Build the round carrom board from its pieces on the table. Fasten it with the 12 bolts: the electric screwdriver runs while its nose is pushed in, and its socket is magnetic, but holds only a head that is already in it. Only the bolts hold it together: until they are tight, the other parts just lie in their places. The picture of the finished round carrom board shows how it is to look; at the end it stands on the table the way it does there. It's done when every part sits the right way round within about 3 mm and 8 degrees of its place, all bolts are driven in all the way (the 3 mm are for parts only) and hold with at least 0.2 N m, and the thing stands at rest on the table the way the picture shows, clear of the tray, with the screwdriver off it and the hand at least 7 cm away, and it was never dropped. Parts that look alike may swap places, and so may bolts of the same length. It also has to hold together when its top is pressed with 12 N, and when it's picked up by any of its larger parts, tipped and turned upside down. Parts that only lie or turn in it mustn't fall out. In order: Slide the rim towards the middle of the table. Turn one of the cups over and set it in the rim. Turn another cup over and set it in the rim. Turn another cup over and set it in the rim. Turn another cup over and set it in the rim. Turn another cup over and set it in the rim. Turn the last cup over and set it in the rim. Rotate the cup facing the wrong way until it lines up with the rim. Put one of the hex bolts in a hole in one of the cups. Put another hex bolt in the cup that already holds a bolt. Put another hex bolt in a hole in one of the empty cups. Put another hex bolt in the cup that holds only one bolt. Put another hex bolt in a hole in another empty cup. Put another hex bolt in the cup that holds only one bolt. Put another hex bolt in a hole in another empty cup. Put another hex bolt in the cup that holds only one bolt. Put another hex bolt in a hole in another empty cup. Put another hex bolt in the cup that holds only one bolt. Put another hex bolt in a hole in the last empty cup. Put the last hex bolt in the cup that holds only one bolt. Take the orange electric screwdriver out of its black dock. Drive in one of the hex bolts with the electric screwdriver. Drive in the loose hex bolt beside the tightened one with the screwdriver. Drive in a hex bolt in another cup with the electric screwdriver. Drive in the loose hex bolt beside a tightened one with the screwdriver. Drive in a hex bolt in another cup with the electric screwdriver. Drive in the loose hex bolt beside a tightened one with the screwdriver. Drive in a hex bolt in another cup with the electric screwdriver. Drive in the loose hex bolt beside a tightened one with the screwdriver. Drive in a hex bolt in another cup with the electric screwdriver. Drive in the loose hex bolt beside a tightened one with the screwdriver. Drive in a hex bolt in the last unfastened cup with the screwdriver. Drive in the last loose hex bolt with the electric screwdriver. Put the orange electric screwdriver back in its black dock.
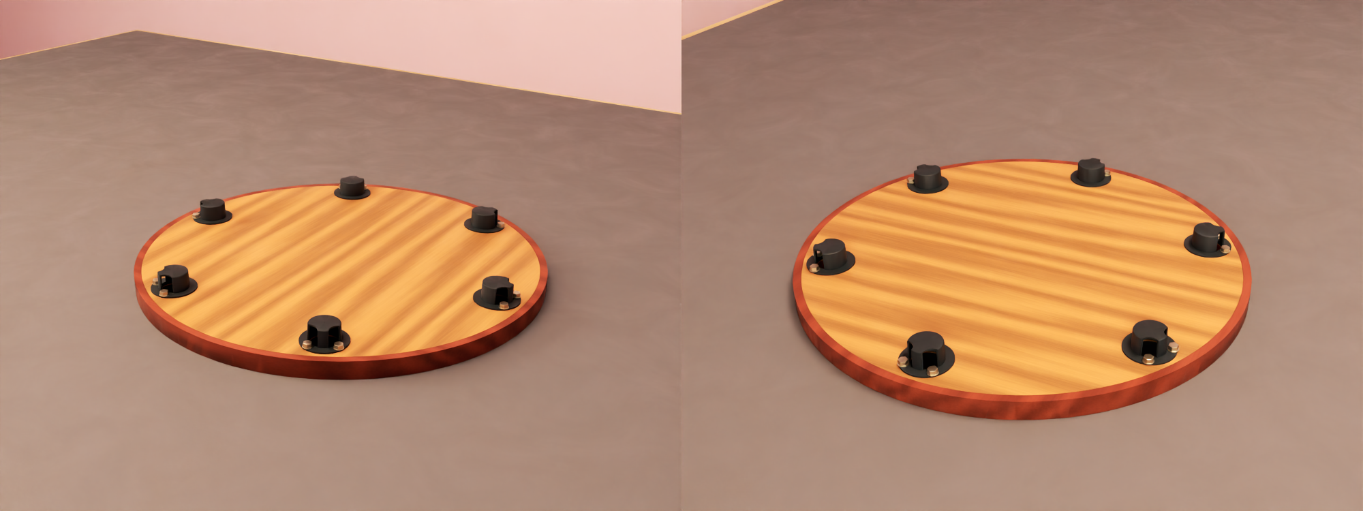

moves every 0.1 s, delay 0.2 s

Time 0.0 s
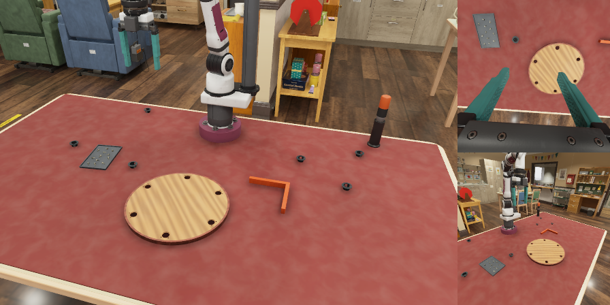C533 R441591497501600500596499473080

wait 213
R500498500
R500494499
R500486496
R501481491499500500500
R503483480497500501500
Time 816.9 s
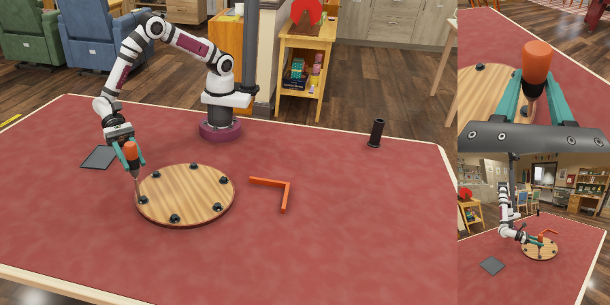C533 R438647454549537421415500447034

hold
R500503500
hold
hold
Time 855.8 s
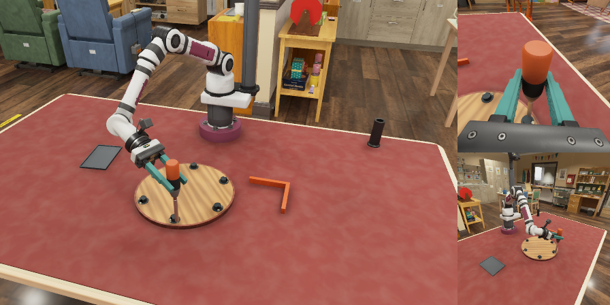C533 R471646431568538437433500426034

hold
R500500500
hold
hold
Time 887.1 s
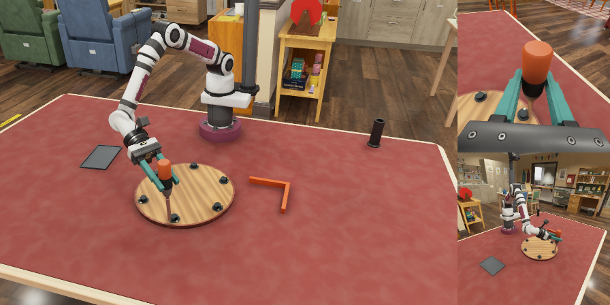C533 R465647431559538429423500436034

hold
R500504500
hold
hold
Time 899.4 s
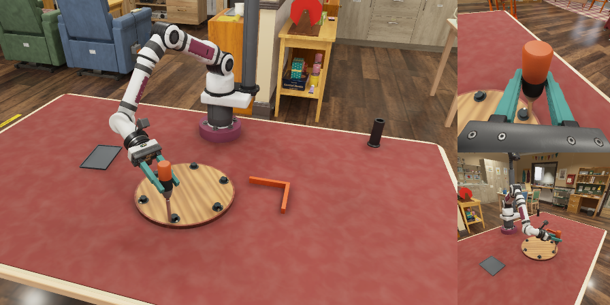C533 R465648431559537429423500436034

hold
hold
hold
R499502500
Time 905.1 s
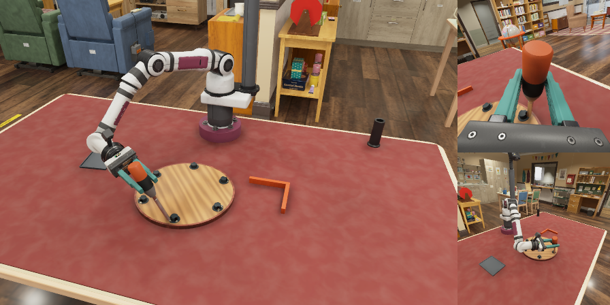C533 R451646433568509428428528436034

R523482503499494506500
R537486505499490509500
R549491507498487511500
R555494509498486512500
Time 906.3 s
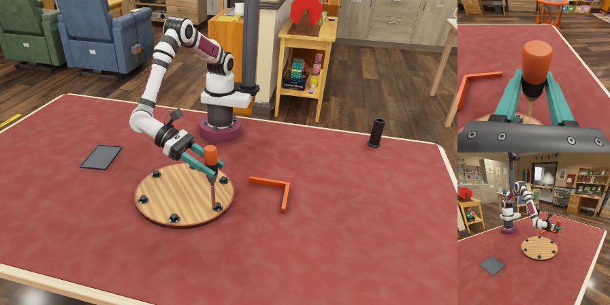C533 R498641440583537457454501411034

R501502500
hold
hold
hold
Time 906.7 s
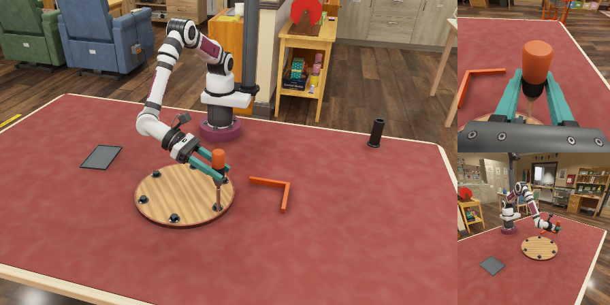C533 R500644440583538459456500410034

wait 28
R501499501
R501500503
R501501505
R501501505
R500502504
R499502503
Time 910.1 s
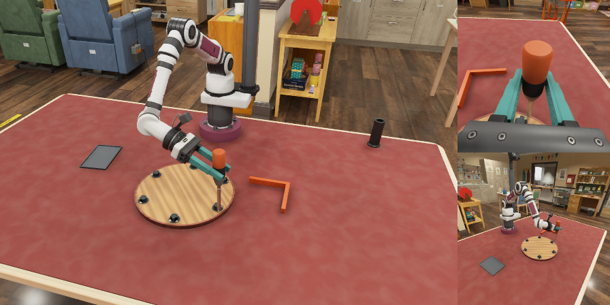C533 R501644442583538459456500410034

R499502502
R499502501
R500502501
R500501501
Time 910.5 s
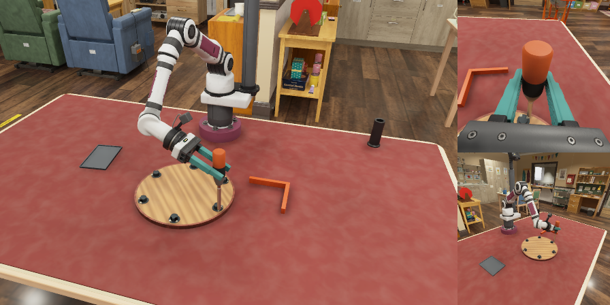C533 R501645443583538459456500410034

R500501501
R500501500
R500501500
R499501500
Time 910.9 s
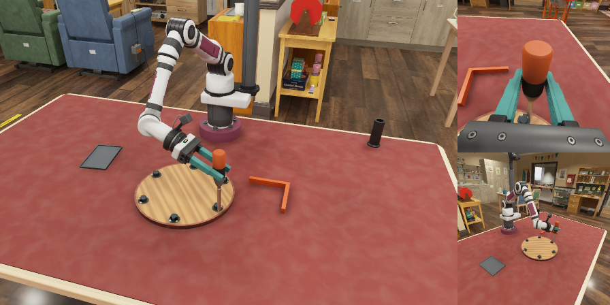C533 R500646443583538459456500410034

hold
hold
R500502501
hold
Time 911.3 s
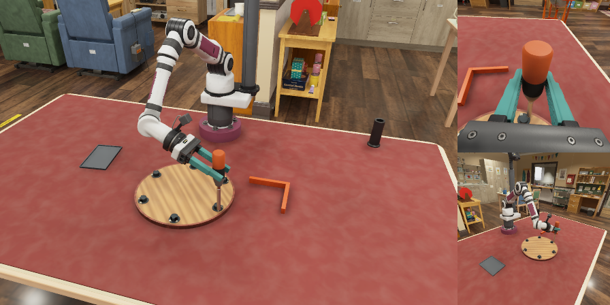C533 R500646443583538459456500410034

hold
R499501500
R499500500
R499500501
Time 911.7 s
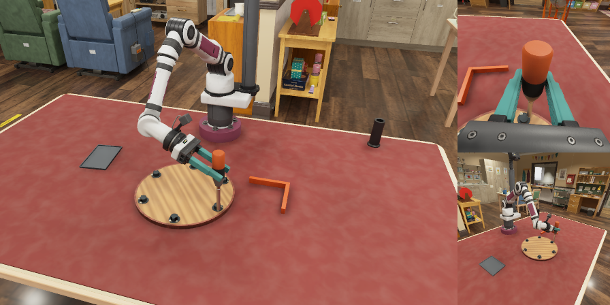C533 R500646443583538459456500410034

hold
hold
hold
R500501500
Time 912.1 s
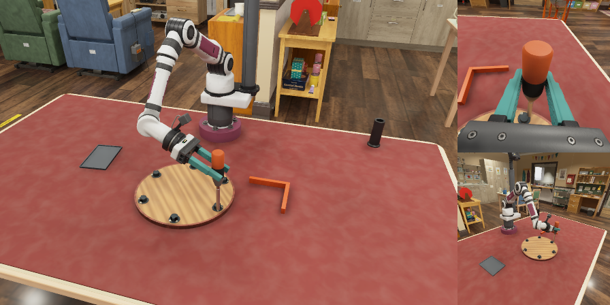C533 R500646444583538459456500410034

R500502500
R500503500
R500503500
R500503499
R500504500
hold
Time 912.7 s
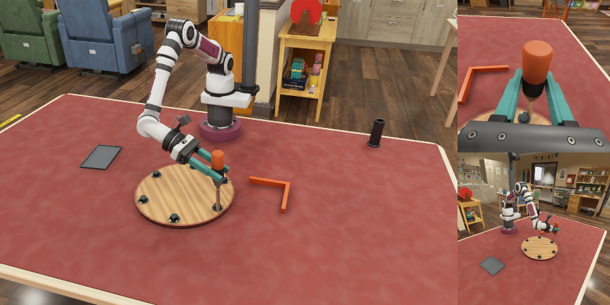C533 R500647444583538459456500410034

R500503500
R500503500
hold
hold
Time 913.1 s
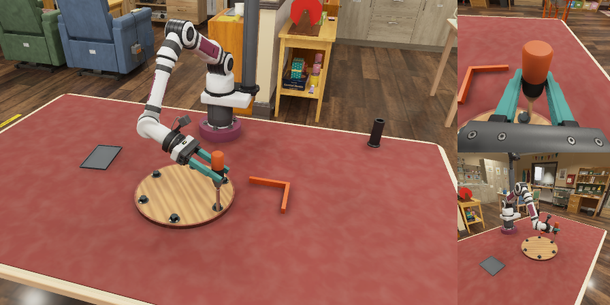C533 R500647444583538459456500410034

hold
hold
hold
hold
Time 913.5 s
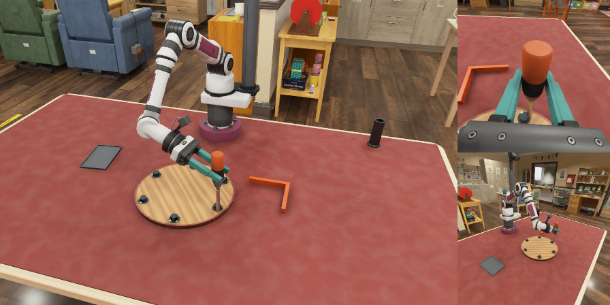C533 R500647444583538459456500410034

hold
hold
hold
hold
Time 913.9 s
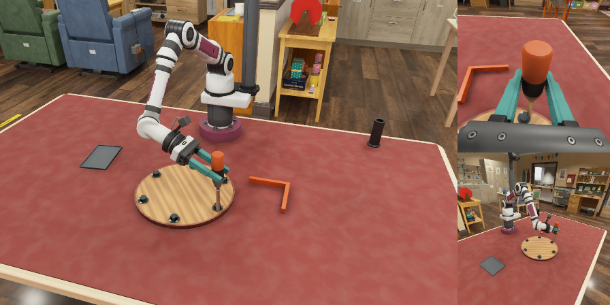C533 R500647444583538459456500410034

hold
hold
hold
hold
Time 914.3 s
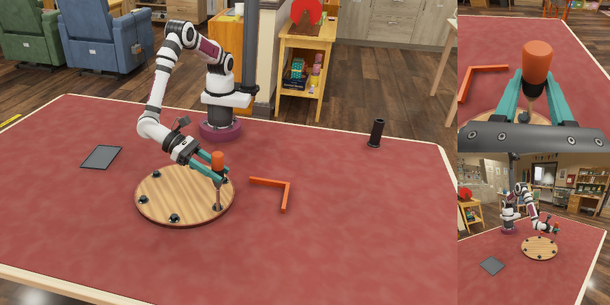C533 R500647444583538459456500410034

R500502500
R500503500
hold
hold
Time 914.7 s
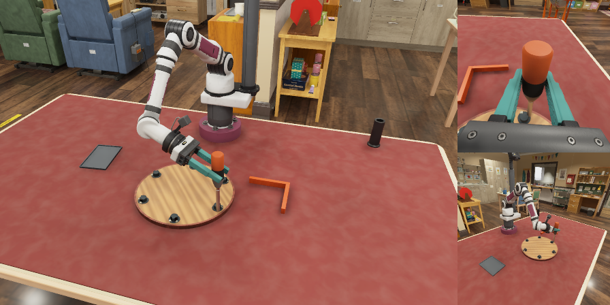C533 R500648444583538459456500410034

hold
R500503500
hold
hold
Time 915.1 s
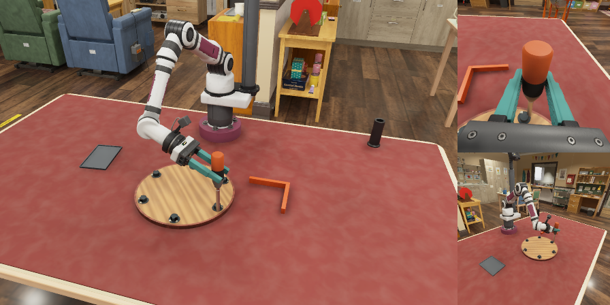C533 R500648444583538459456500410034

R500502501
hold
hold
hold
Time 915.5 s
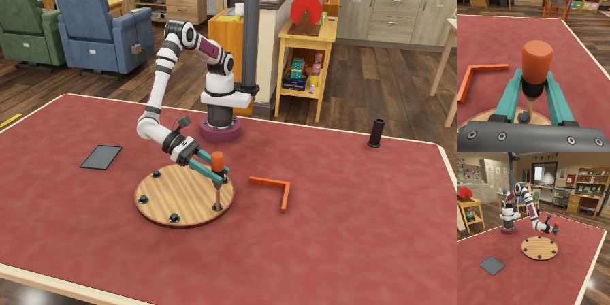C533 R500648444583537459456500410034

hold
hold
hold
R500502500
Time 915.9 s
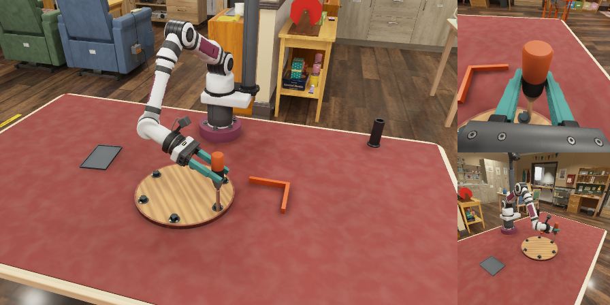C533 R500648444583537459456500410034

hold
R500502499
hold
R500503500
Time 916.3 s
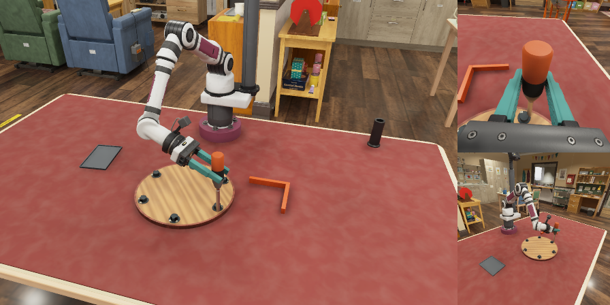C533 R500648444583538459456500410034

hold
hold
hold
hold
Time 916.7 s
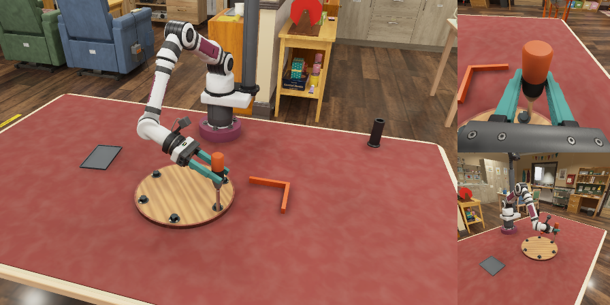C533 R500648444583538459456500410034

hold
hold
hold
hold
R500503500
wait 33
R500502500
R500501499
R500500498501500500500
R501500497
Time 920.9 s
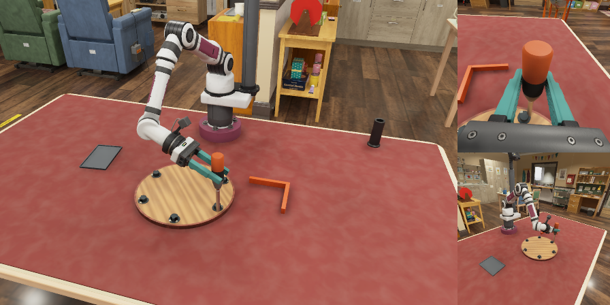C533 R500648444583538459456500410034

R501500497501500501500
R501501494503500501500
R501502491505501501500
R501503489507501501500
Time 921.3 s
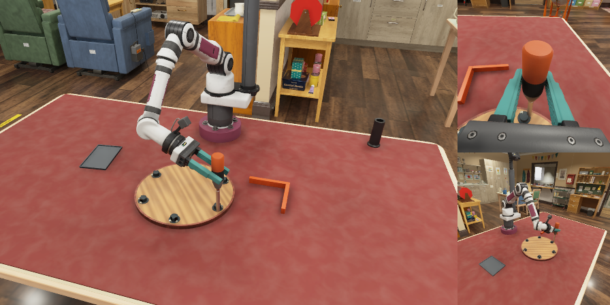C533 R500648443583539460456502410034

R501503488507501502500
R502504487508500502500
R502504487508501502500
R502504488507501502500
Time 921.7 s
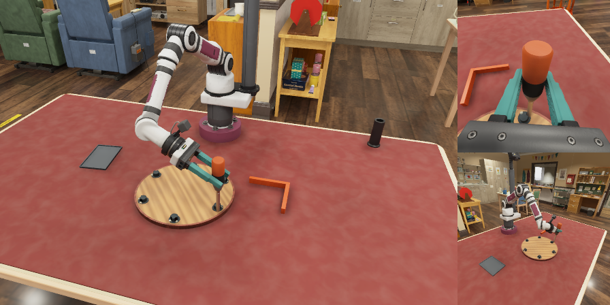C533 R500648439583545466456514411034

R502504488507501501500
R502505487507501501500
R502505488507501501500
R501504490505501501500
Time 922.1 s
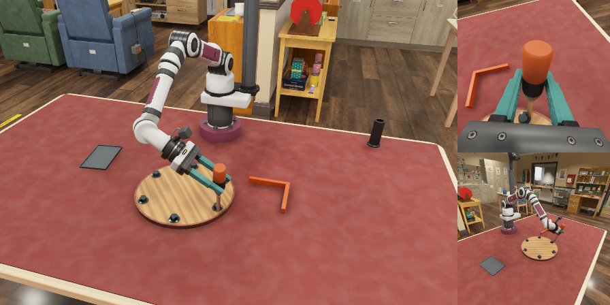C533 R501649435582551473456524414034

R501503492503501501500
R501501494501501500500
R500499496
R500497498
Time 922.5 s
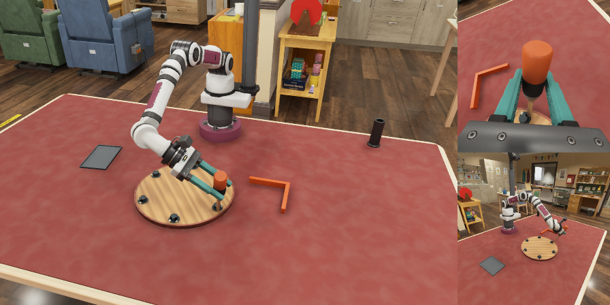C533 R501651431580555479455534417034

R500496500
R500495500
R500495500
R500494500
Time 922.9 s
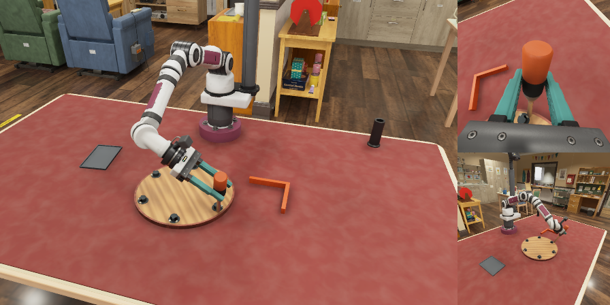C533 R501650430581555477455533417034

R500493501499499500500
R500490503498499500500
R501487506496500499500
R503488512491500498500
